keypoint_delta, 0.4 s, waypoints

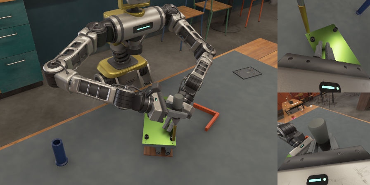R 152 554 656, 94 34 10, 11 0 -99, 33. L 119 693 719, -51 67 -55, -74 0 68, 12. Base. Camera 785, 0 59 81, 100 -1 0

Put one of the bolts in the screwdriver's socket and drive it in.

R498503502502501490500501509 L500500500 B500500500
